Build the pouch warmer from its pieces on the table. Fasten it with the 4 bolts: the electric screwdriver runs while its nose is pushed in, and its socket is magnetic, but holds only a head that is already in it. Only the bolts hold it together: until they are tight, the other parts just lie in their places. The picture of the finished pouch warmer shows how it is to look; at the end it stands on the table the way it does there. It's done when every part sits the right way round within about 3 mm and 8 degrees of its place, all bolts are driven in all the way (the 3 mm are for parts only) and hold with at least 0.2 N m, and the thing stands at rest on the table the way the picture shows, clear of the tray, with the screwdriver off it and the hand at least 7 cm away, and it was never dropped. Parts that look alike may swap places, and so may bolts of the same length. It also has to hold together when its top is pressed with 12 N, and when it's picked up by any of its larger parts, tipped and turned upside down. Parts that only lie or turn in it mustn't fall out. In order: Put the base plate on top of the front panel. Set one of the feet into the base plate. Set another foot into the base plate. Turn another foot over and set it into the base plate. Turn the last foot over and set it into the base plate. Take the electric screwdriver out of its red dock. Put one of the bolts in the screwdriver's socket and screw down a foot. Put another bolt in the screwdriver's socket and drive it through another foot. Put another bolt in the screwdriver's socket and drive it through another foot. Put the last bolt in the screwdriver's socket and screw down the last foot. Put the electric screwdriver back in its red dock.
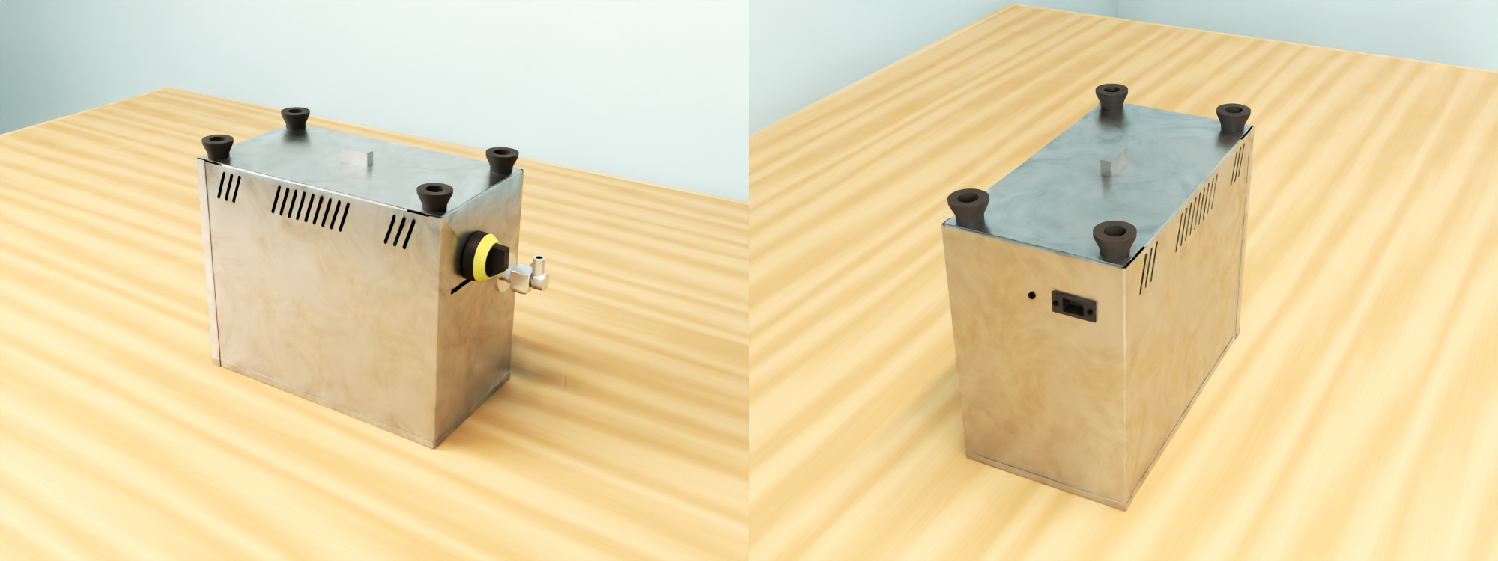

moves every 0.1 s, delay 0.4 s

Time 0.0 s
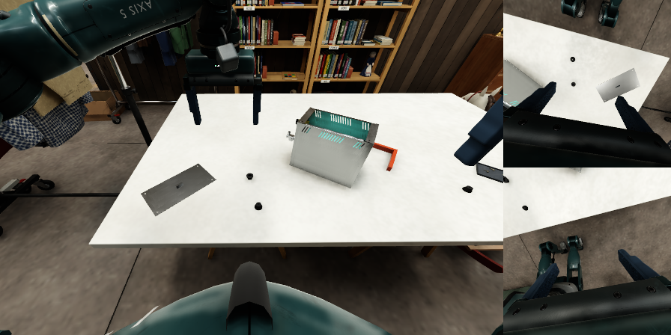C543 R575539295500600500600500499110e623504241 L487555345500600501400500501110e423519310

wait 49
R500498500 L500498500
R500494500 L500494500
R500487500e500487500 L500487500e500487500
R500480500e501478500 L500480500e499478500
R500475500e502472501 L500475500e499472501
R500472500e502470501 L500472500e499470501
R500468500e502466501 L500468500e499467501
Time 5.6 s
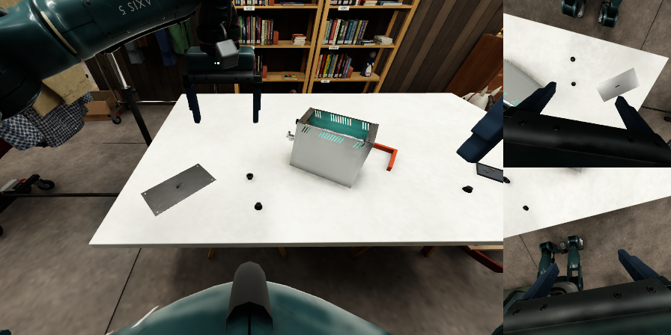C543 R575537295500600500600500499110e623503241 L487553345500600500400500501110e423518310

R500465499e503463501 L500465500e499465502
R500465499e505461502 L500464500e498464503
R500466500e506460502 L500465500e498464505
R500469500e508461503 L500469500e497466506
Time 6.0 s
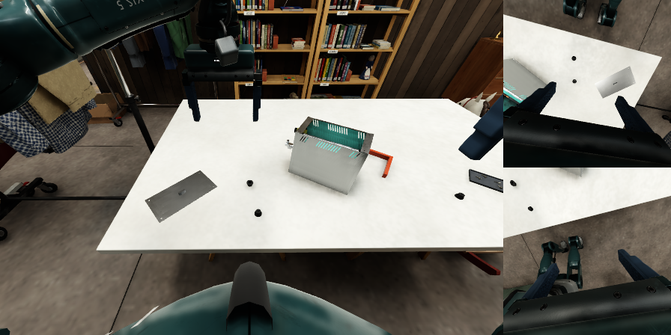C543 R575536295500600500600500499110e622502240 L487552345500600501400500501110e423516310

R500473500e510463504 L500473500e496469507
R501478500e511467504 L501478500e495474508
R501484500e511473504 L501484500e495481509
R500491500e511481504 L501491500e495488508
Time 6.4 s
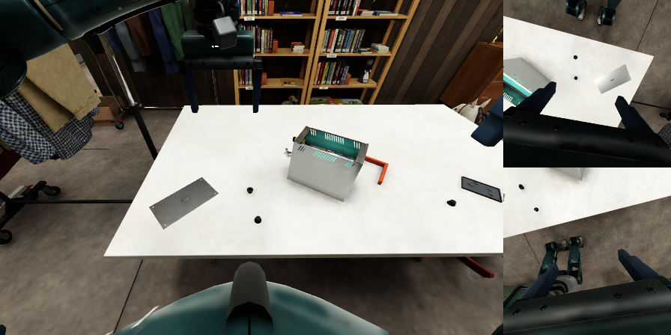C543 R575532295500600499600500499110e621499240 L486547345500600501400500501110e424513308

Re510488504 Le496494507
hold
hold
hold
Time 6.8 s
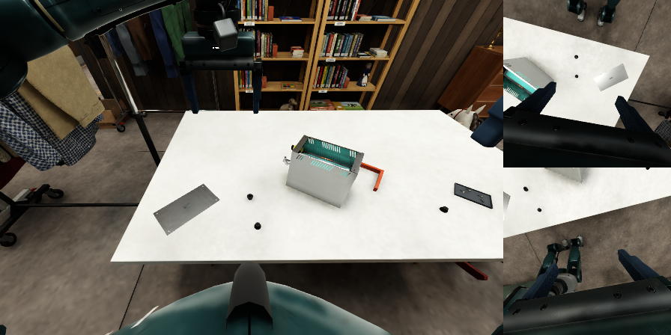C543 R575534295500600499600500499110e622501240 L487550345500600501400500501110e423515309

hold
hold
hold
hold
